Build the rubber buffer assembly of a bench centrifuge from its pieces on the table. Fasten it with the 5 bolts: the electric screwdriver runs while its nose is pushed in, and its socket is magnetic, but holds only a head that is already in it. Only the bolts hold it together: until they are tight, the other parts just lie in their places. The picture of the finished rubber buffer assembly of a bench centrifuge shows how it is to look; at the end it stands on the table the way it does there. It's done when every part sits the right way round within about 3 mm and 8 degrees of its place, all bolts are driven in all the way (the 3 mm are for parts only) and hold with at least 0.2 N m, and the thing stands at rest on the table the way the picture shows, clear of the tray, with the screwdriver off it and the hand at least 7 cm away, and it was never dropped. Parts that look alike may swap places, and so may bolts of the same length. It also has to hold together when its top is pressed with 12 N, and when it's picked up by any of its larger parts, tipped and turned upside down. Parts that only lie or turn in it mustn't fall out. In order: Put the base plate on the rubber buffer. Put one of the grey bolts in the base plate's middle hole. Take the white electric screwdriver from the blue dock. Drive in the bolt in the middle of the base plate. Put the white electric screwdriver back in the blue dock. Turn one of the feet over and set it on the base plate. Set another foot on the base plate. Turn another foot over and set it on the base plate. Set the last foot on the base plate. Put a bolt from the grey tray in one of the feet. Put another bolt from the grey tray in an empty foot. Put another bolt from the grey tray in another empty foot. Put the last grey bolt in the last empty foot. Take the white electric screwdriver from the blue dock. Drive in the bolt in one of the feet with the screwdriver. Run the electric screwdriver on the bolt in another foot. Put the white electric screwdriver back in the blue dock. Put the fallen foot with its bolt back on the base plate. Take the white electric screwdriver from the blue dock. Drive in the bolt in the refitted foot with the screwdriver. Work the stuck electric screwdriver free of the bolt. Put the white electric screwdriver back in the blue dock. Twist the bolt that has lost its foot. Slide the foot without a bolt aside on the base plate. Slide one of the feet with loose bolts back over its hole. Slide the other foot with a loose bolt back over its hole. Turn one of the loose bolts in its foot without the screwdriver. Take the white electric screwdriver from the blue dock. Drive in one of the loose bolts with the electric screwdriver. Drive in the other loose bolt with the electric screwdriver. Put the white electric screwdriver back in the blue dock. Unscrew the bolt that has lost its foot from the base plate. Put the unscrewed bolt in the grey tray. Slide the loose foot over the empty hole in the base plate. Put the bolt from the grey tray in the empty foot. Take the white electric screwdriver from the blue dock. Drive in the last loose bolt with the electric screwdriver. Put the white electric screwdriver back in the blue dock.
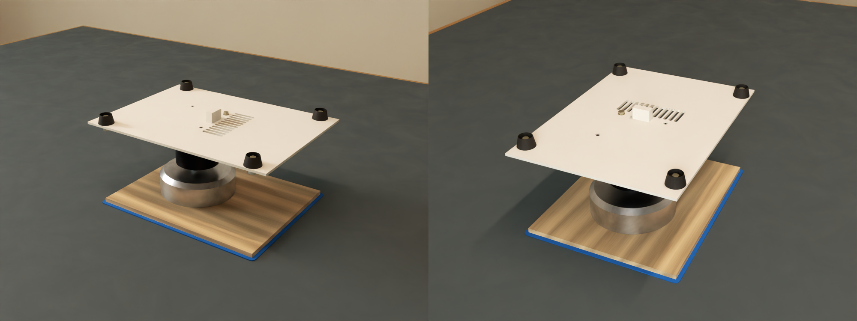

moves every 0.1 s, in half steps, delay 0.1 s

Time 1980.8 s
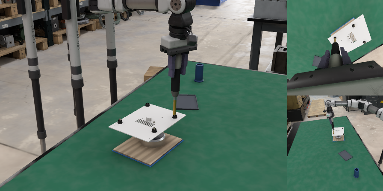C524 R523607527497600505416500446034e458556585

hold
hold
hold
hold
hold
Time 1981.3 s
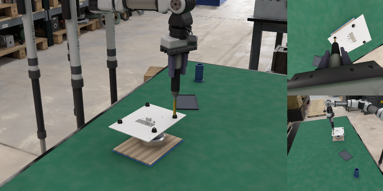C524 R523607527497600505416500446034e458556585

hold
hold
hold
hold
hold
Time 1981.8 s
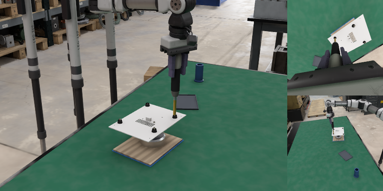C524 R523607527497600505416500446034e458556585

hold
hold
hold
hold
hold
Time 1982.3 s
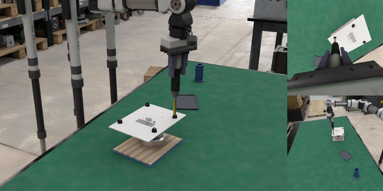C524 R523607527497600505416500446034e458556585

hold
hold
hold
hold
hold
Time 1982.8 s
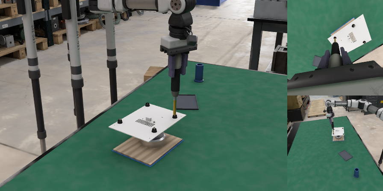C524 R523607527497600505416500446034e458556585

hold
hold
hold
hold
hold
hold
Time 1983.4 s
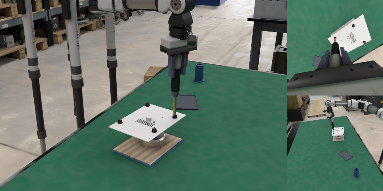C524 R523607527497600505416500446034e458556585

hold
hold
R500494500
R499490502
R499484502
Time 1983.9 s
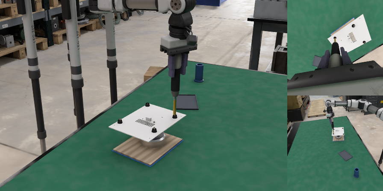C524 R523606527497600505416500446034e458556585

R499482502
R502484501
R506488502
R514492505
R521494508
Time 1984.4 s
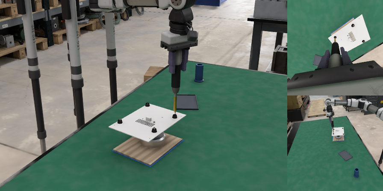C524 R524603528497600505416500446034e459554585

R524498511
R521502508
R515506506
R508510503
R503510500
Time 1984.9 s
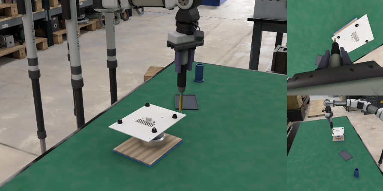C524 R529604530497600505416500446034e462555585

R500508500
R500504500
hold
R498498499
hold
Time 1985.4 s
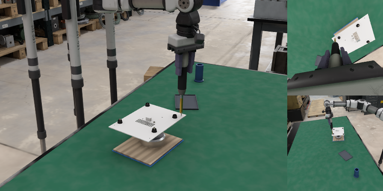C524 R529606529497600505416500446034e462556585

hold
hold
hold
hold
hold
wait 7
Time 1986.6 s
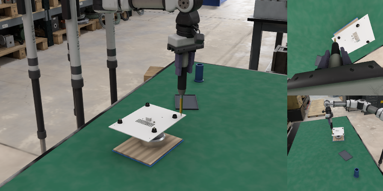C524 R529606529497600505416500446034e462556585

hold
hold
hold
hold
hold
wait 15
